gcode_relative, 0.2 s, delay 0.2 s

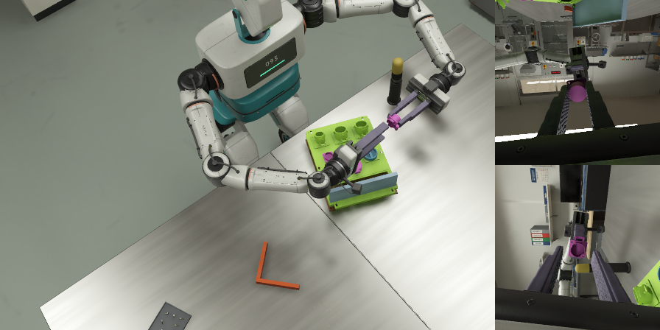R 549 98 224, -9 99 -5, -12 -6 -99, 49. L 540 168 219, 7 -100 6, 99 7 -12, 28. Base. Camera 1211 -631 1663, -49 21 -85, 58 80 -14

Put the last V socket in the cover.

T1 G91 G1 X-3.0 Y13.8 Z-0.3
T2 G91 G1 X0.0 Y0.0 Z0.0 A0.0 B0.0 C0.0 S16.2
